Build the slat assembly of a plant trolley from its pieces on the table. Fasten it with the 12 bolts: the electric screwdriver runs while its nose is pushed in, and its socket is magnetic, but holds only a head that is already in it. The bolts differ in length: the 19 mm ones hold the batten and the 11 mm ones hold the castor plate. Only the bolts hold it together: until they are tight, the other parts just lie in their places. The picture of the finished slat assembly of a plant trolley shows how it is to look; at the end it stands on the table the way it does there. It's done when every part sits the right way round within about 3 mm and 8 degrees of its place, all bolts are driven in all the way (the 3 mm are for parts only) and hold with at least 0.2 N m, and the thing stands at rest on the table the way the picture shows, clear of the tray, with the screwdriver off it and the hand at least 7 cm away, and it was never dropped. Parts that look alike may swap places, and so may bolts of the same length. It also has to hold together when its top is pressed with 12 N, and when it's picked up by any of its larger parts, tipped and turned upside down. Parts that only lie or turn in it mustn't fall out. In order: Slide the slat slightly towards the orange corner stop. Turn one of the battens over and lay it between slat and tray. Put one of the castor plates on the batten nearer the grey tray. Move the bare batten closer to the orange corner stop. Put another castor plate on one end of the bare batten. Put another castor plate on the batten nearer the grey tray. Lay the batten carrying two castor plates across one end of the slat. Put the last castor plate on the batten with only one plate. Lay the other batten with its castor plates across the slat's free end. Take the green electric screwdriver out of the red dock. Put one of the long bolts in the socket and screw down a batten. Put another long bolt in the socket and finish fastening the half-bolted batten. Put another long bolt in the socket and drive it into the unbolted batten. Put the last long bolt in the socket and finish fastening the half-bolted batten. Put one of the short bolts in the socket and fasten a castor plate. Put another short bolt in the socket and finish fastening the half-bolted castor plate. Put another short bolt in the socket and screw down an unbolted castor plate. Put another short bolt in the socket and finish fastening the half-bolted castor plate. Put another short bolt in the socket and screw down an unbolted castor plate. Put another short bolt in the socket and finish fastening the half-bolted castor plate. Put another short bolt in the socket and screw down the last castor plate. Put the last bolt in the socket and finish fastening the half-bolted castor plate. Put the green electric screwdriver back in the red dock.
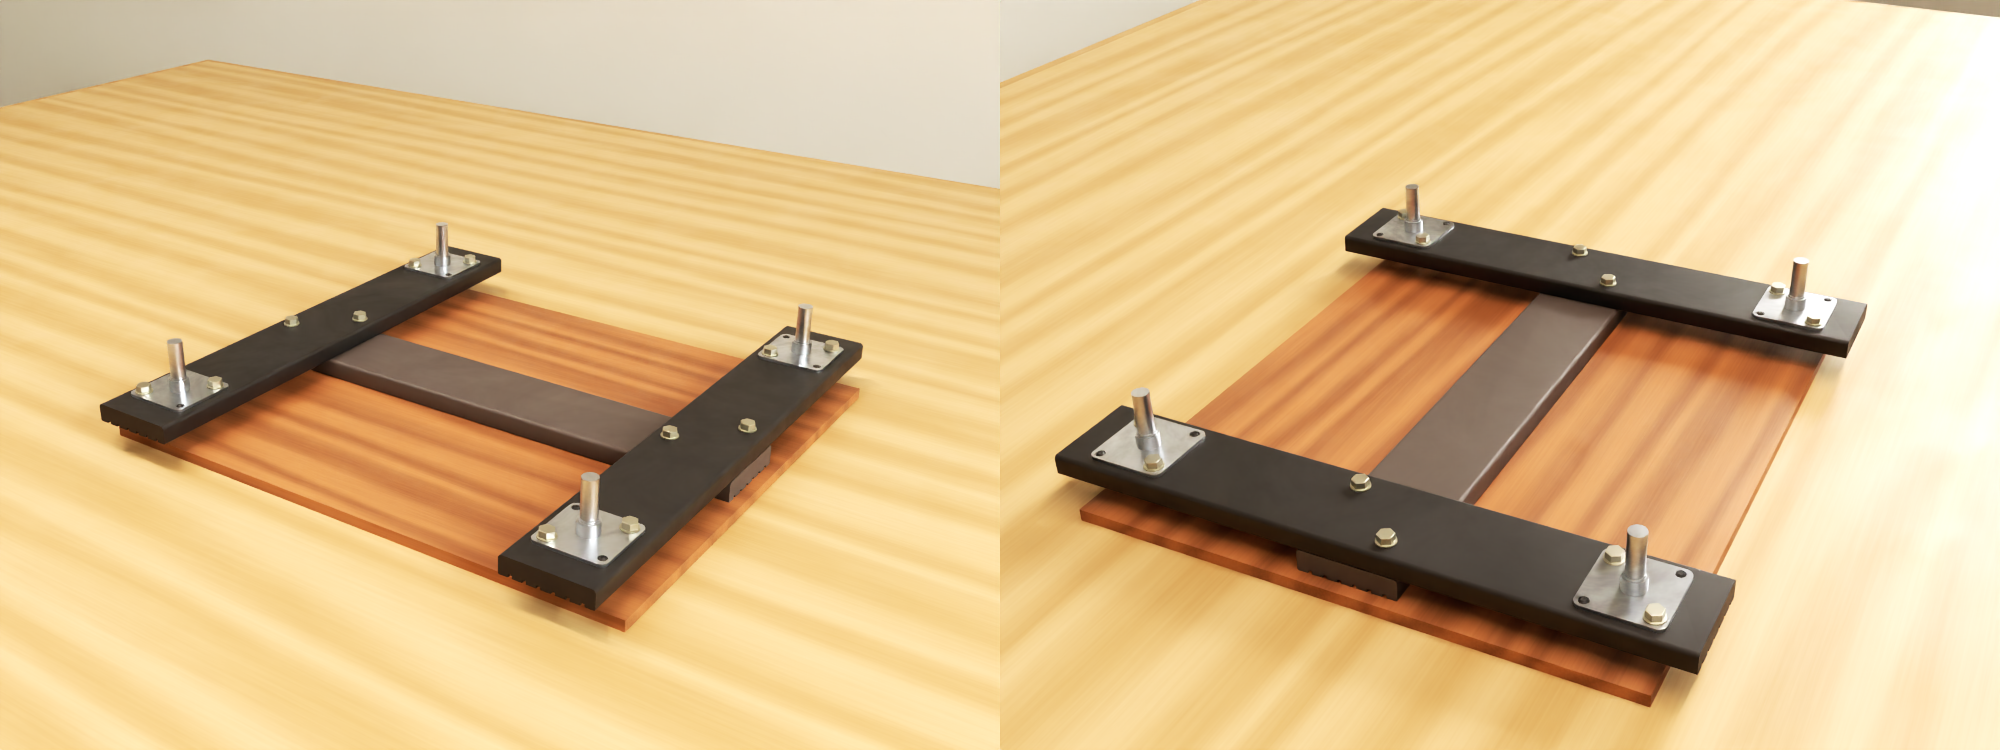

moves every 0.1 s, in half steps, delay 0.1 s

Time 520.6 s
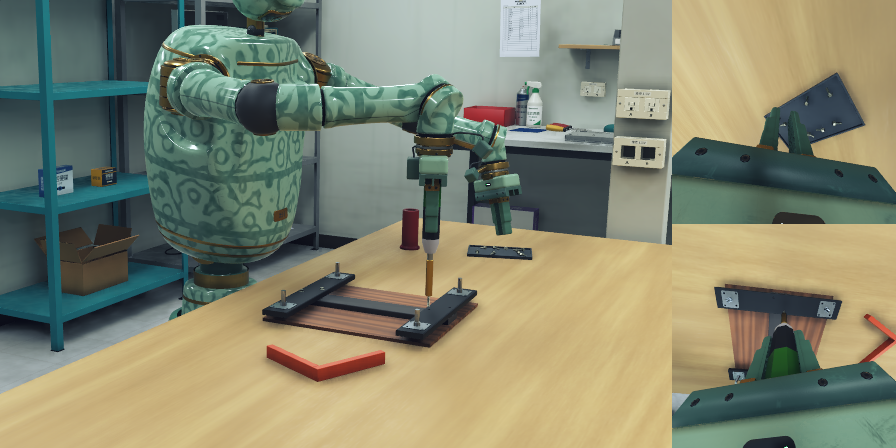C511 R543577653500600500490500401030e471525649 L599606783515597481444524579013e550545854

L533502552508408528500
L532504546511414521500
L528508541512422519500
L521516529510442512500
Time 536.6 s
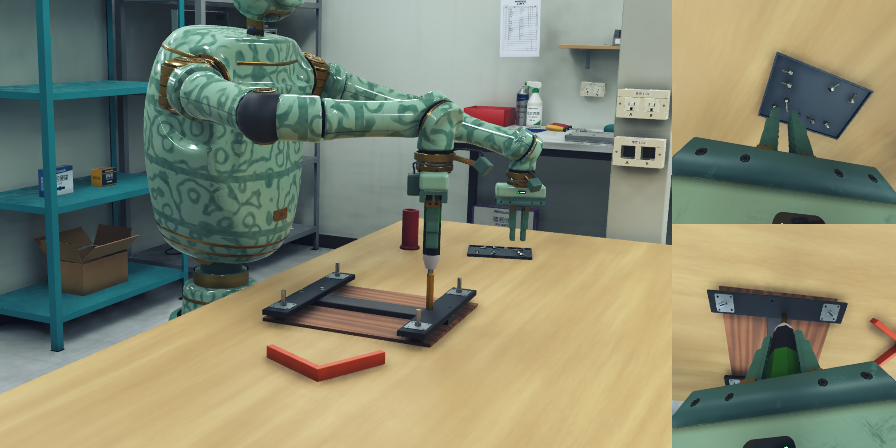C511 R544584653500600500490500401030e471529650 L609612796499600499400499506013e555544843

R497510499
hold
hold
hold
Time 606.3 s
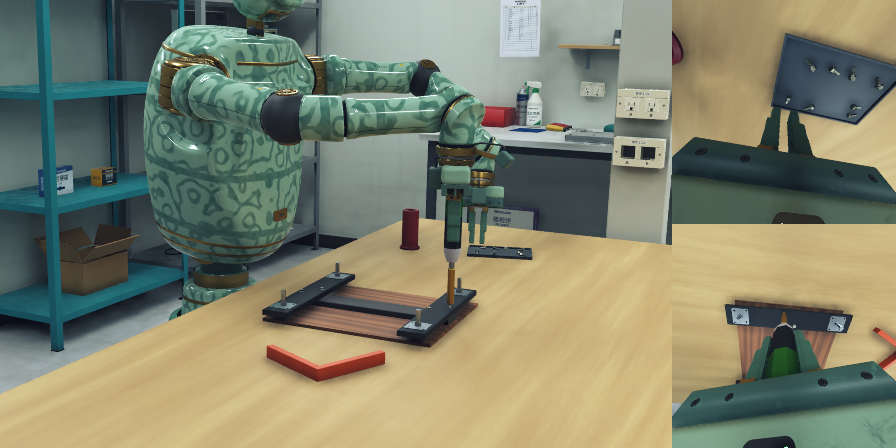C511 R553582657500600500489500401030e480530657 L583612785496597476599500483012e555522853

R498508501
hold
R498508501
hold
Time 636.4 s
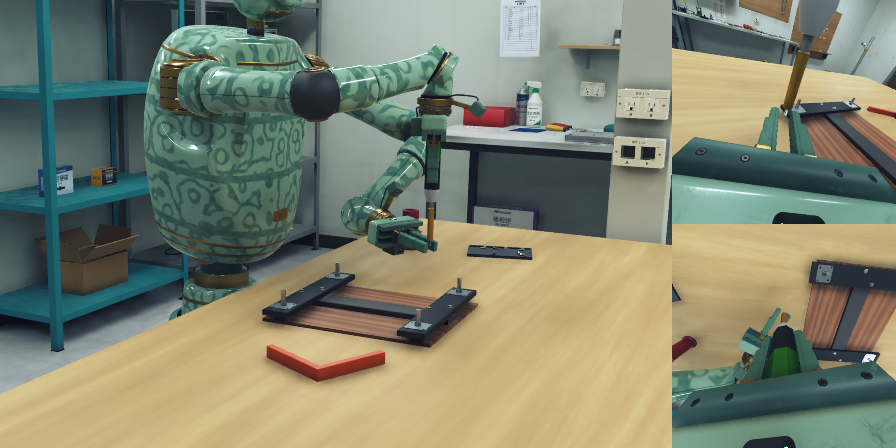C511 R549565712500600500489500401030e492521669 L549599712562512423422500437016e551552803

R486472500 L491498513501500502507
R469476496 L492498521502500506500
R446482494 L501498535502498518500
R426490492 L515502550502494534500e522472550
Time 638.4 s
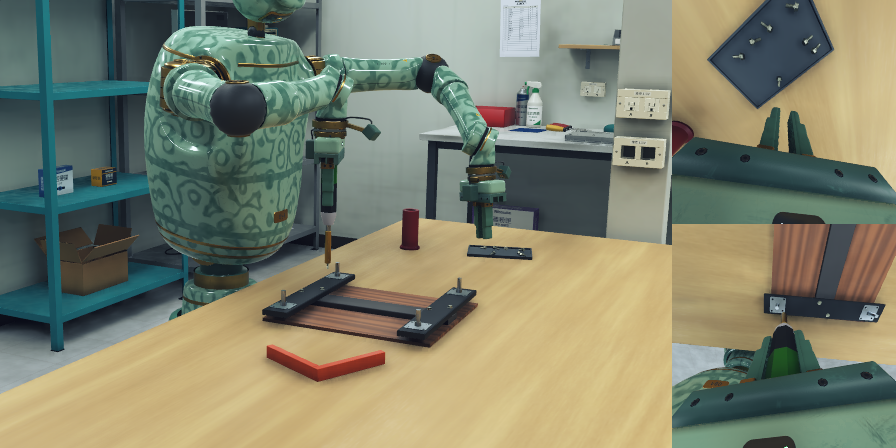C511 R499577705500600500489500401030e460526644 L587608780505600493552492415013e558518842

R497504502 L507520515508494505500
R498500501 L503512505
L501506502
hold
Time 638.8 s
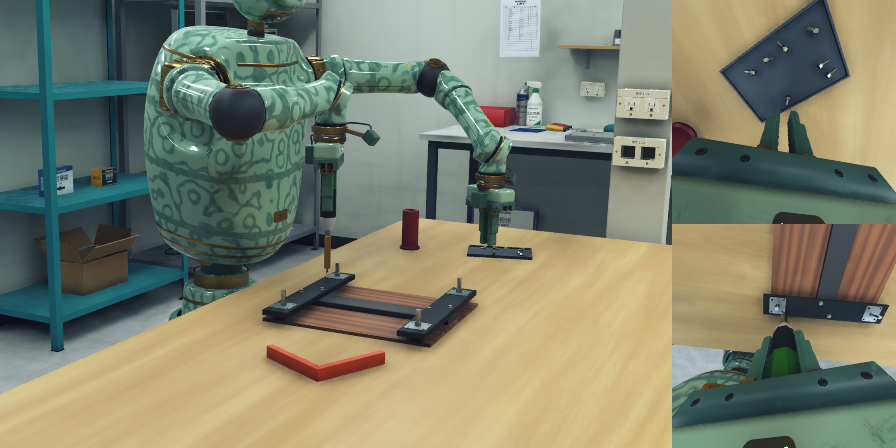C511 R498579705500600500489500401030e460527644 L589612783500600500558500419013e559521839

hold
hold
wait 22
R500498504
R503502505
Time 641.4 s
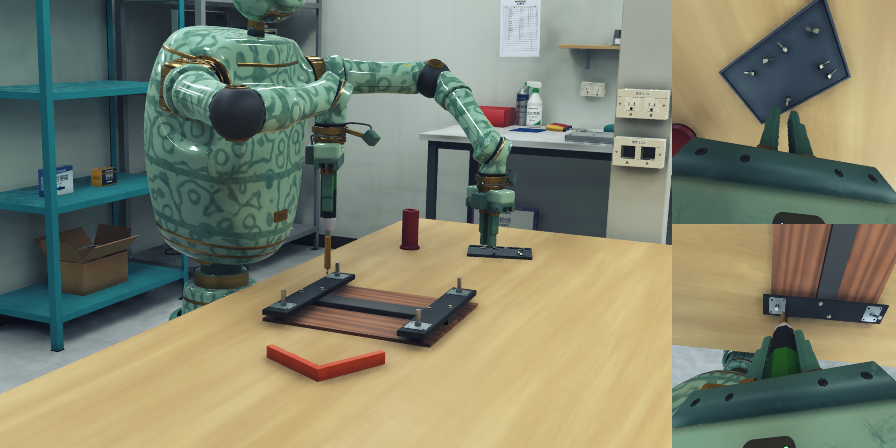C511 R498579705500600500489500401030e460527644 L589613784500600500558500419013e559521839

R503504505
hold
R498502501
R498502501
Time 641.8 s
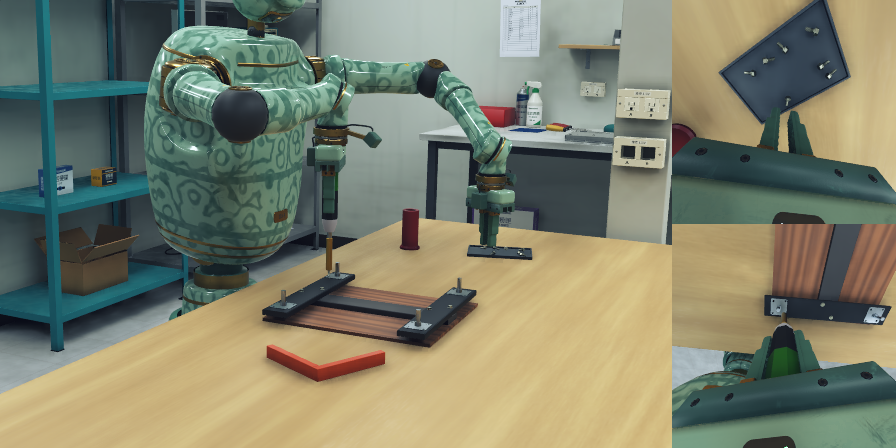C511 R499580706500600500489500401030e461528644 L589613784500600500558500419013e559521839

R500502500
R500502500
R500502500
R498504501
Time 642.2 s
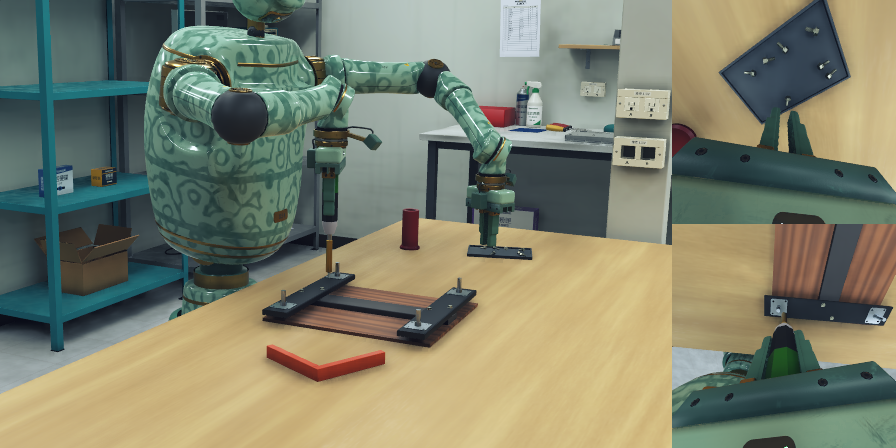C511 R499581706500600500489500401030e461529644 L589613784500600500558500419013e559521839

hold
R498502501
R498502501
R498504501
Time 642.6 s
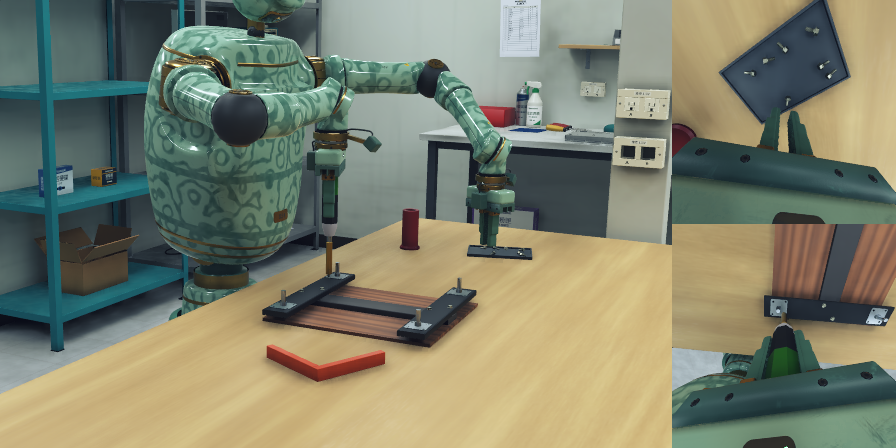C511 R499582706500600500489500401030e461530644 L589613784500600500558500419013e559521839

hold
R500498500
hold
hold
hold
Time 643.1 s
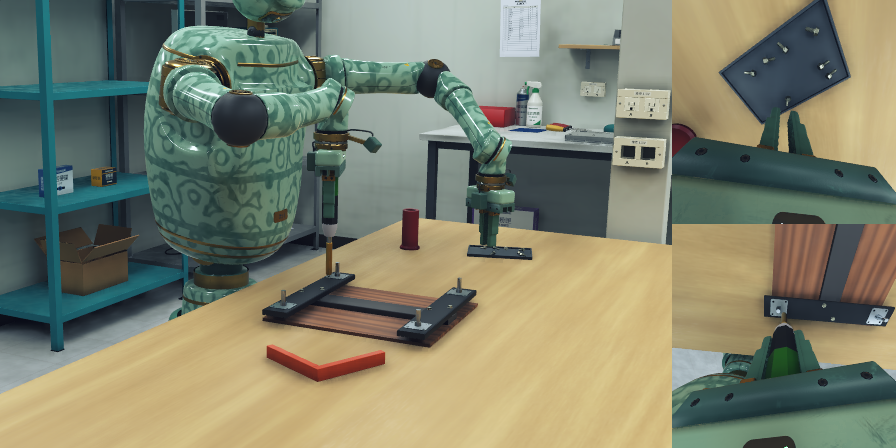C511 R499582706500600500489500401030e461530644 L589613784500600500558500419013e559521839

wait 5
R498502501
R498504501
R498506501
R500506500
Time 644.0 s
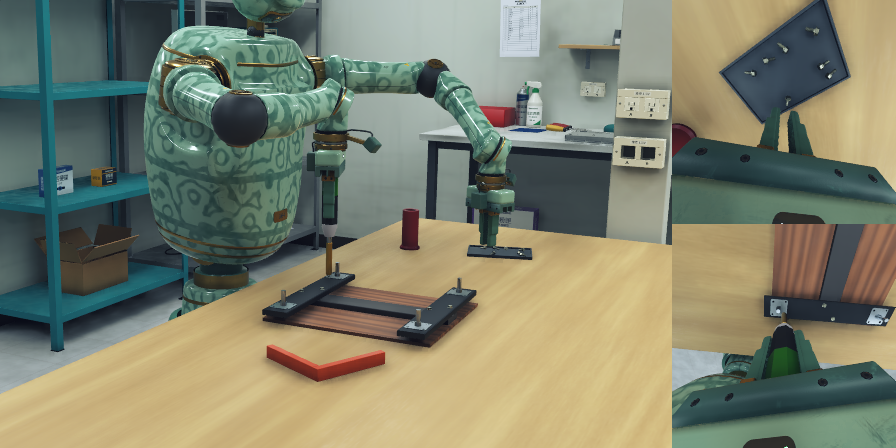C511 R499582706500600500489500401030e461530645 L589613784500600500558500419013e559521839

R500506500
hold
R498506501
hold
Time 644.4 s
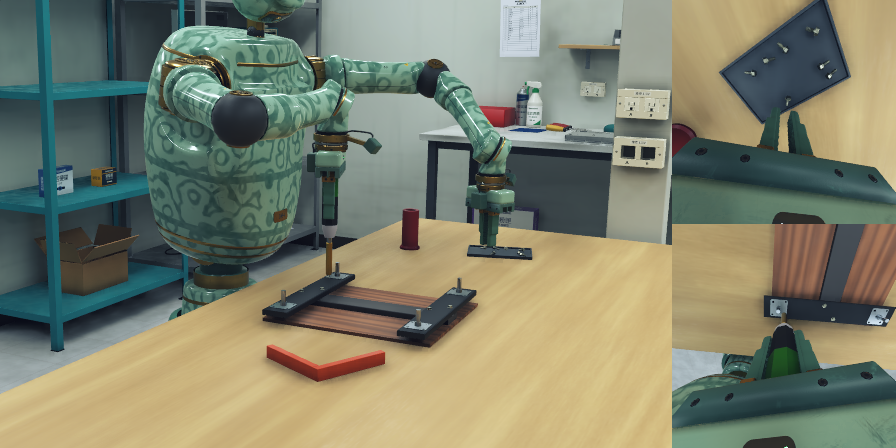C511 R499583706500600500489500401030e461530645 L589613784500600500558500419013e559521839

hold
R499506498
hold
R500506500
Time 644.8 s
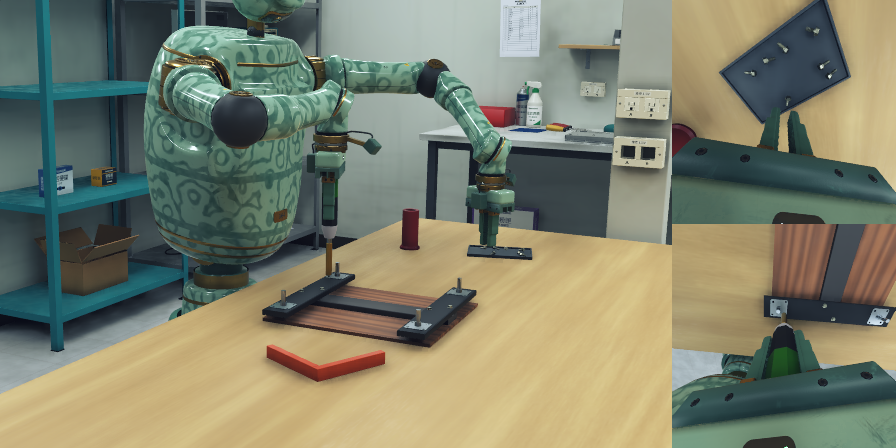C511 R499583706500600500489500401030e461530645 L589613784500600500558500419013e559521839

hold
R498506501
hold
hold
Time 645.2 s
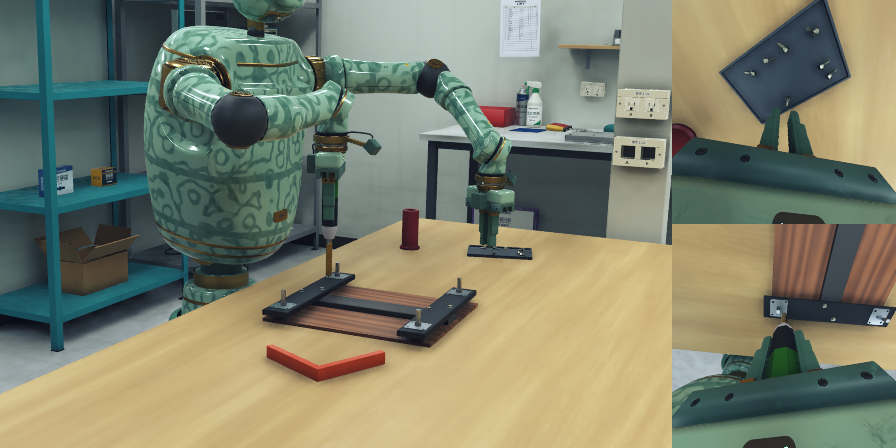C511 R499583706500600500489500401030e461530645 L589613784500600500558500419013e559521839

R500506500
hold
hold
hold
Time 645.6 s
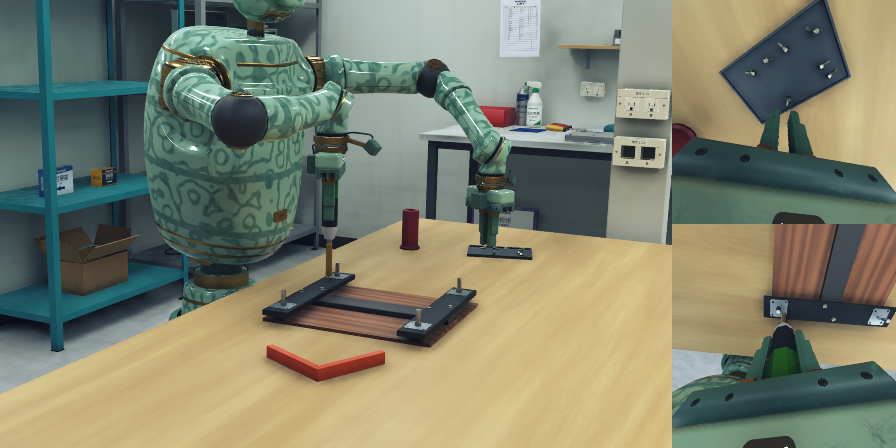C511 R499583706500600500489500401030e461531645 L589613784500600500558500419013e559521839

R499506498
hold
R498506501
R498506501
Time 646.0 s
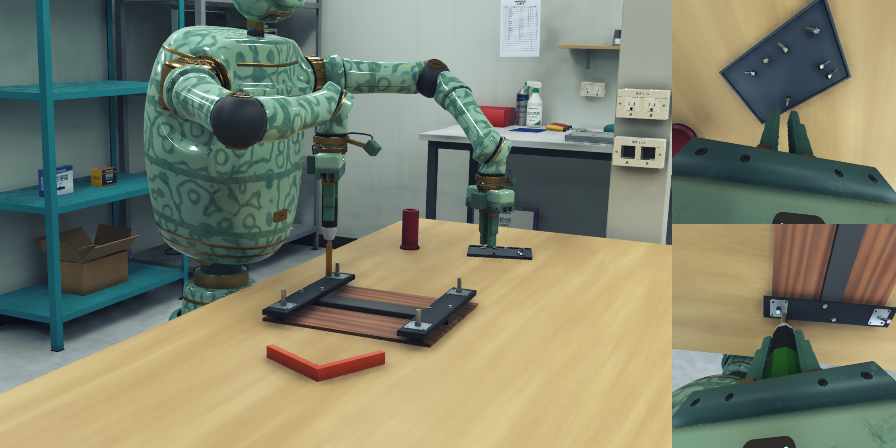C511 R499584706500600500489500401030e461531644 L589613784500600500558500419013e559521839

hold
hold
R500506500
hold
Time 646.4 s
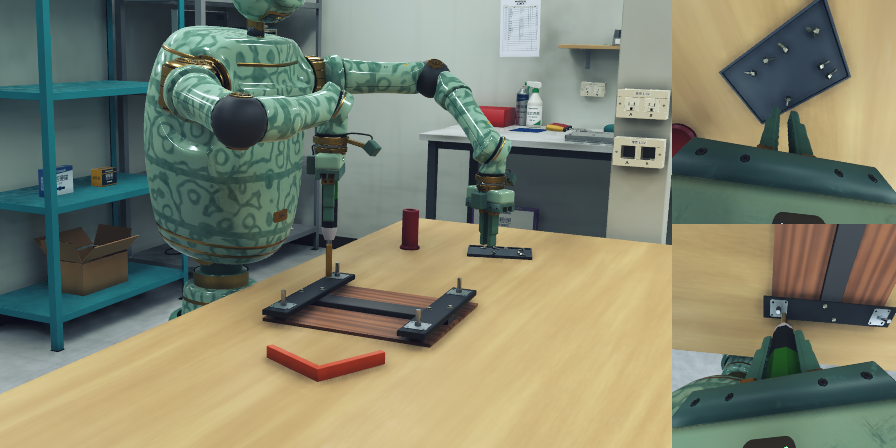C511 R499584706500600500489500401030e461531645 L589613784500600500558500419013e559521839

hold
hold
R500506500500500500500
hold
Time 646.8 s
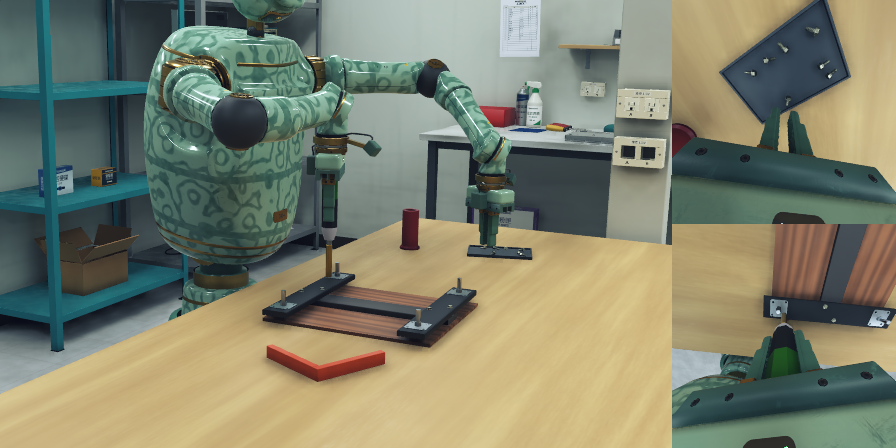C511 R499584706500600500490500400030e461531645 L589613784500600500558500419013e559521839

hold
R499506498
hold
hold
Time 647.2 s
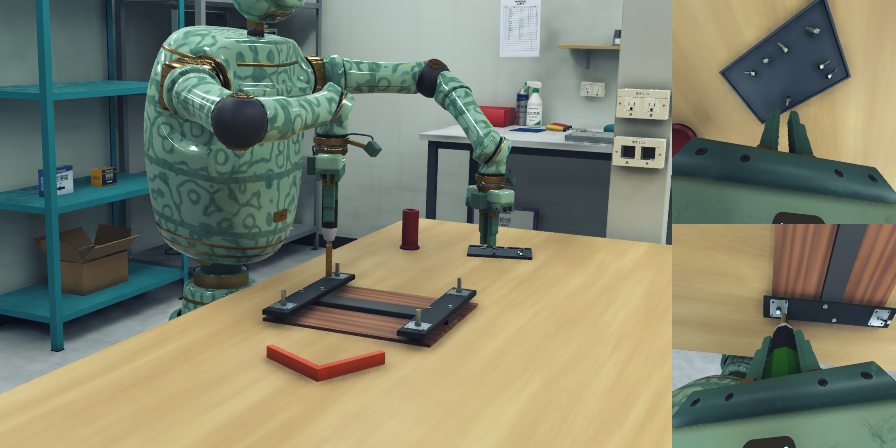C511 R499584706500600500490500401030e461531645 L589613784500600500558500419013e559521839

hold
hold
Re513388501
hold
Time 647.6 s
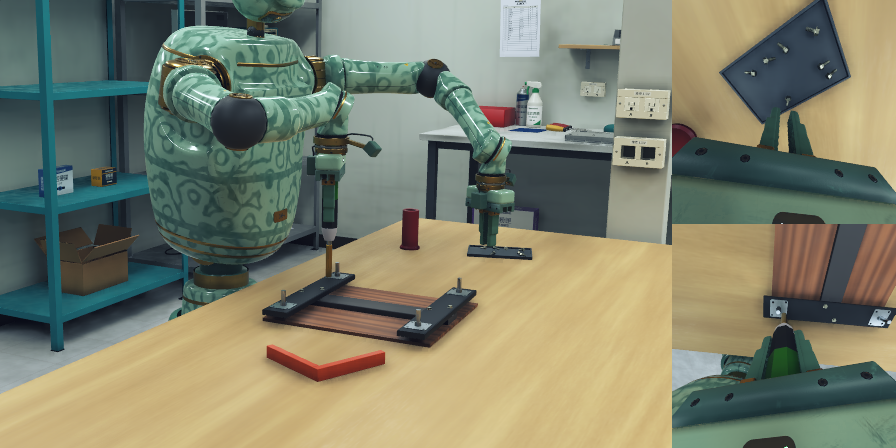C511 R499584706500600500490500401029e461531645 L589613784500600500558500419013e559521839

hold
R499500498
R497496499
R497488499
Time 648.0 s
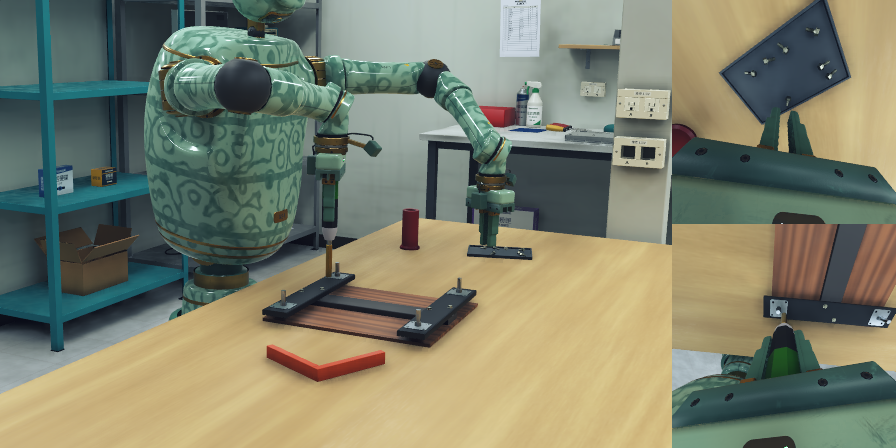C511 R499584706499600500490500401030e462517645 L589613784500600500558500419013e559521839

R497484499
R499486498
hold
hold
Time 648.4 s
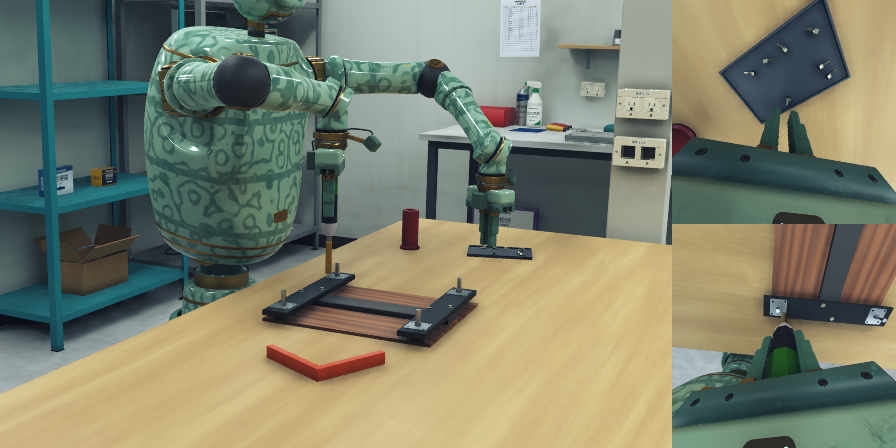C511 R499581706500600500490500401030e462515645 L589613784500600500558500419013e559521839

hold
hold
R498496501
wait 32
L501500502
L505502504500498500500
L509502506500496500500
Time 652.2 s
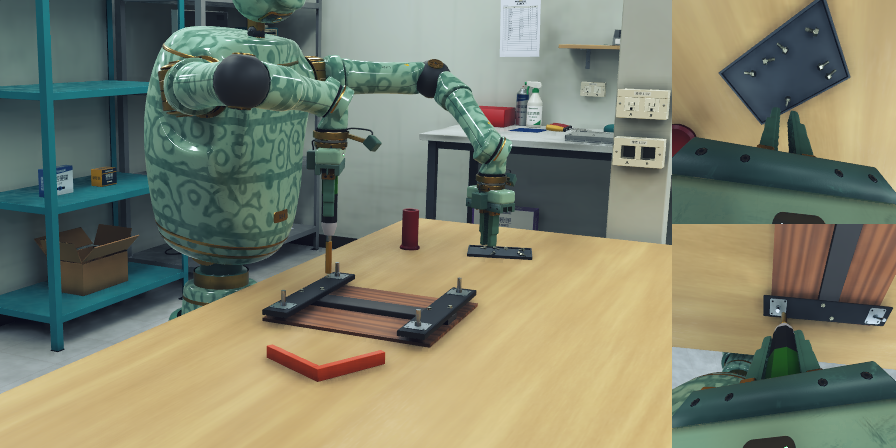C511 R499581706500600500490500401030e462515645 L590613784500600500558500419013e559521839

L509502506500494500500
L509502506
L507502507500496500500
L509502506500496500500
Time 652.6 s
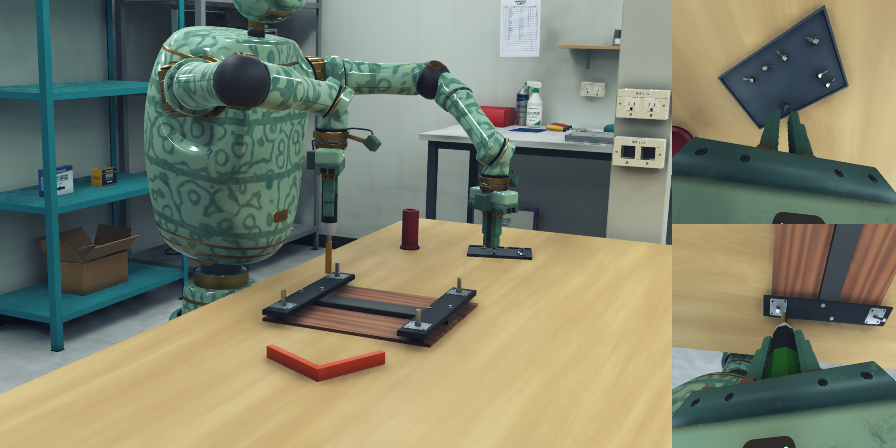C511 R499581706500600500490500401030e462515645 L592614785500600500561500421013e559522839

L509502506500494500500
L509502506
L507502507500496500500
L507504507500496500500
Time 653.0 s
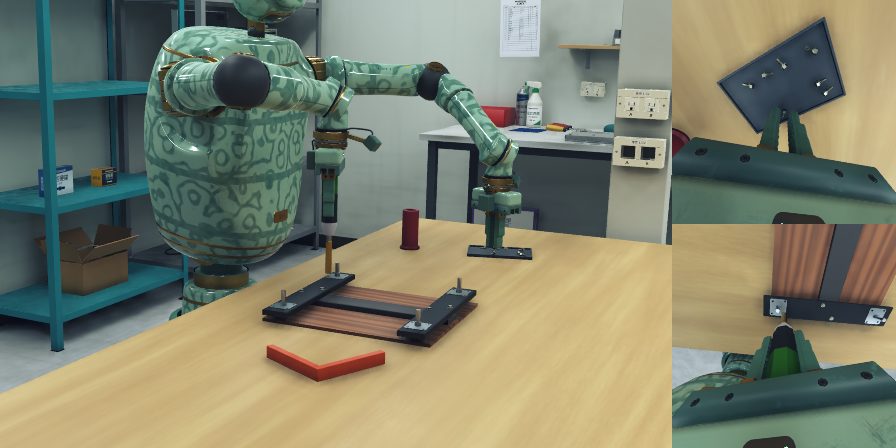C511 R499581706500600500490500401030e462515645 L594614786500600500563500423013e559523839

L505506504
L501508502
L500508500
L500508500
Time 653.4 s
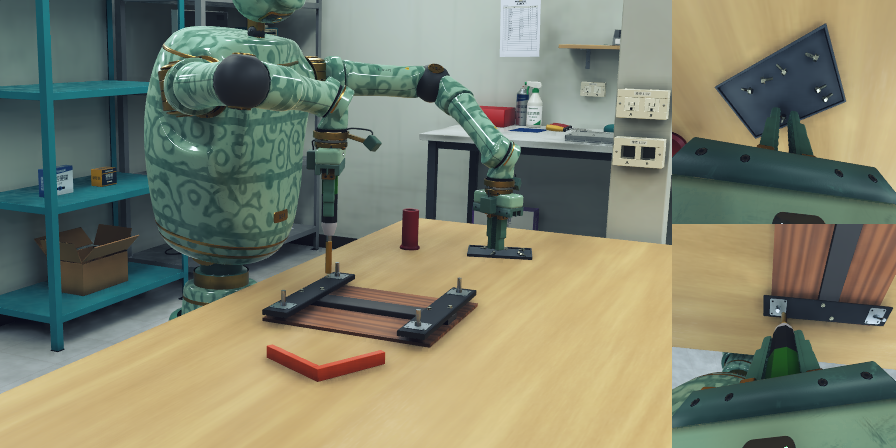C511 R499581706500600500490500401030e462515645 L594616787500600500565500424013e559524839

L500508500
L500508500
L499506498
L497504499
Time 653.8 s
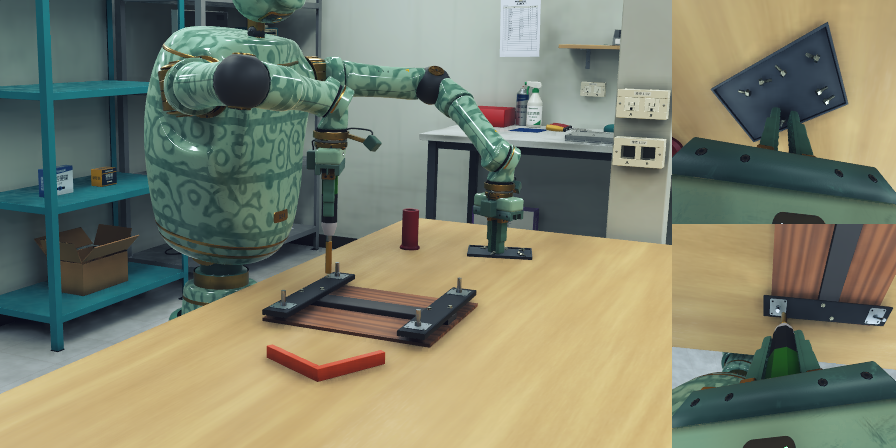C511 R499581706500600500490500401030e462515645 L595618787500600500565500424013e559525838

L498502501
hold
hold
L500498500499500498497
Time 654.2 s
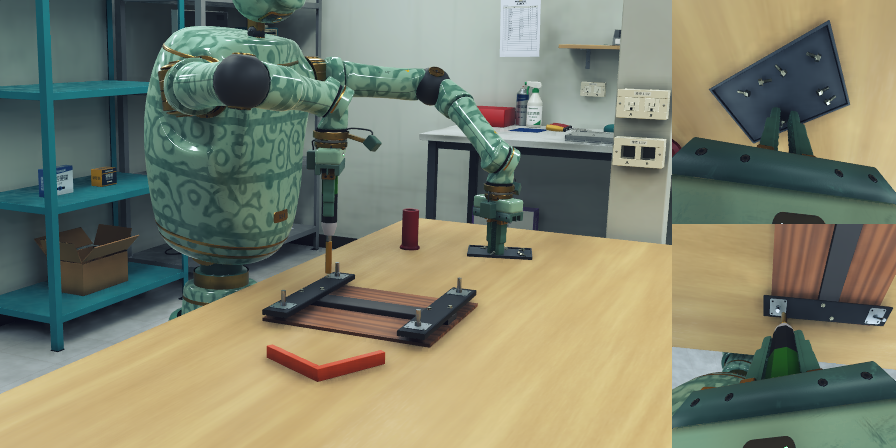C511 R499581706500600500490500401030e462515645 L595619787500600500565500424013e559526838

hold
L498498501500500500497
hold
hold
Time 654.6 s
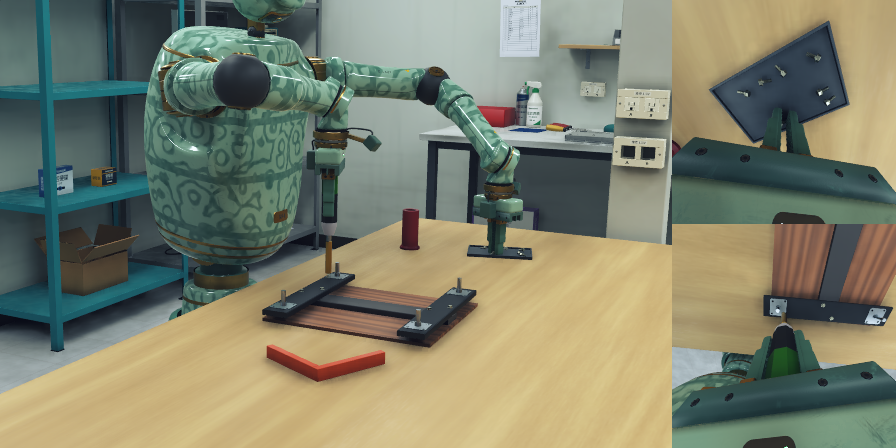C511 R499581706500600500490500401030e462515645 L595618787500600500565500424009e559525838

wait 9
L502498503
L505496508
L511496517
L516498521
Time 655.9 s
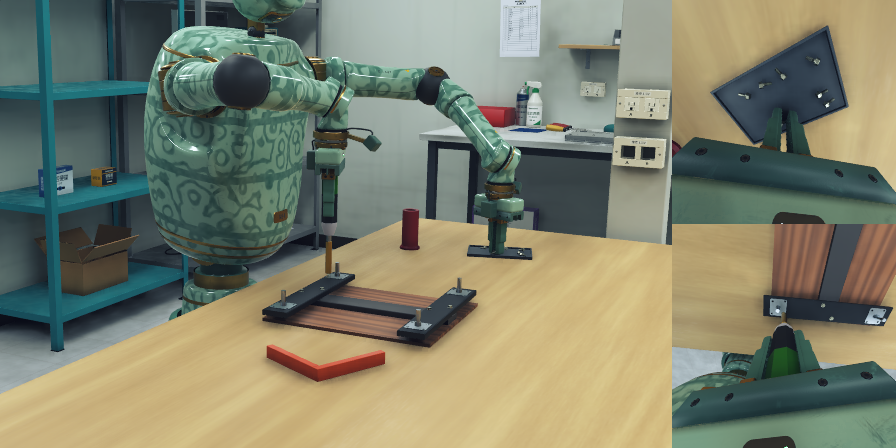C511 R499581706500600500490500401030e462515645 L595618788500600500564500424009e559525839

L515502516
L510502512
L504500507
hold
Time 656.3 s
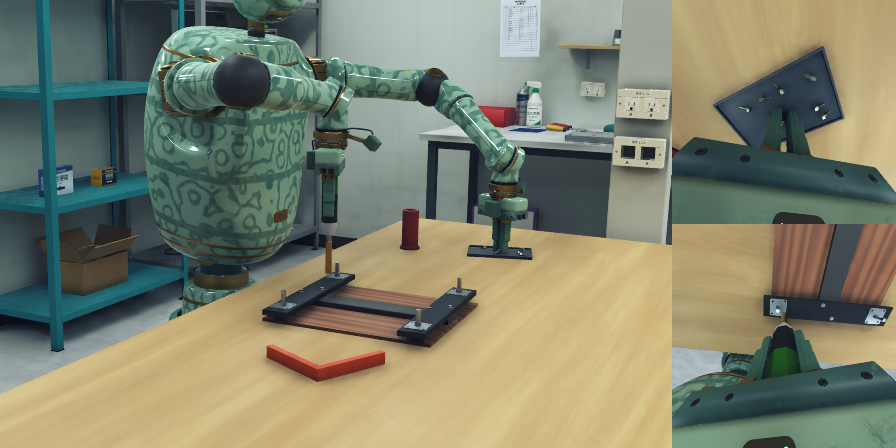C511 R499581706500600500490500401030e462515645 L598618791500600500564500424009e559526840

hold
L500500500500500500507
hold
hold
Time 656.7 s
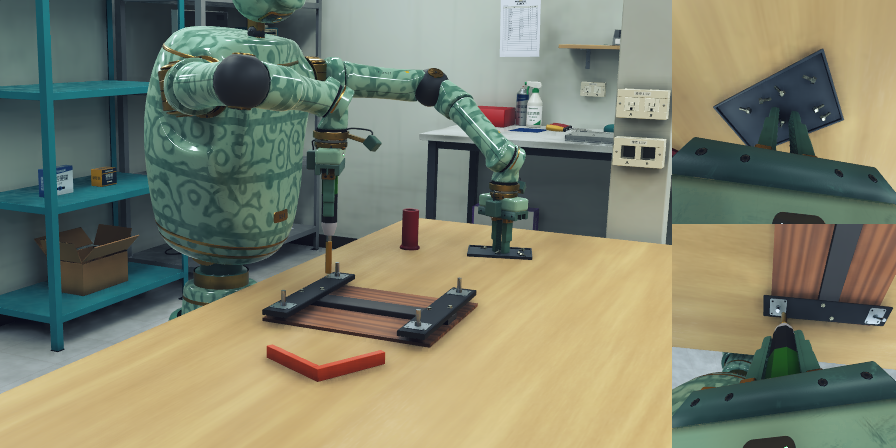C511 R499581706500600500490500401030e462515645 L598619791500600500565500424016e559526840

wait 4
L498498501
L498496501500500500497
L498488501
L496480498
L486476490
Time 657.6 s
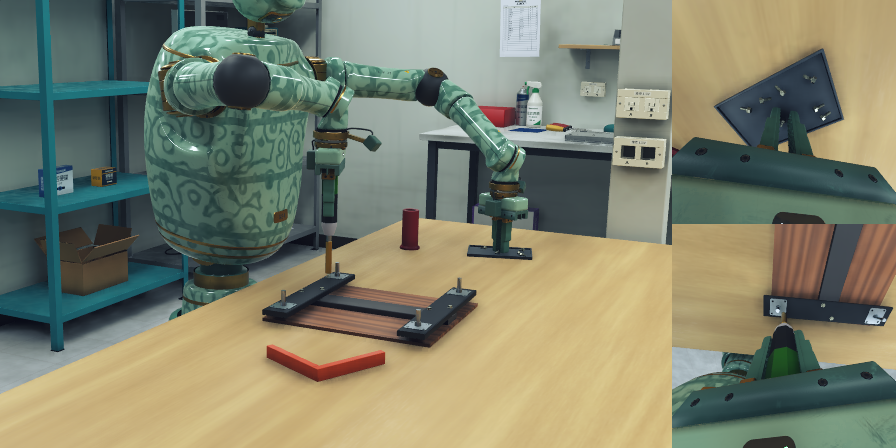C511 R499581706500600500490500401030e462515645 L598618791500600500564500424013e559526840

L478480483e501478497
L477486482
L482490483
L489494490
